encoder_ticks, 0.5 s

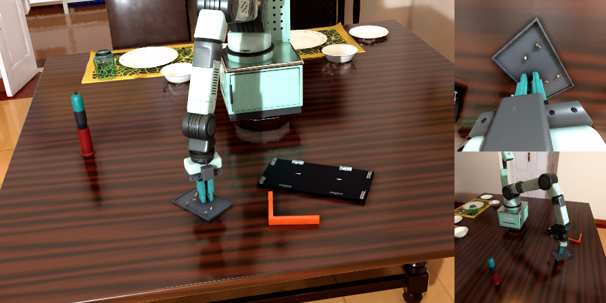R joints 22 63 -5 92 9 26 -45, 468 -247 16, 0 0 -100, 22 -98 0, 12. Camera 1885 -324 947, -87 9 -49, 14 99 -6
2295,2761,1997,3092,2153,2343,1537,12

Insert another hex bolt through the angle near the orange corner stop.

2292,2747,1994,3102,2154,2348,1543,0
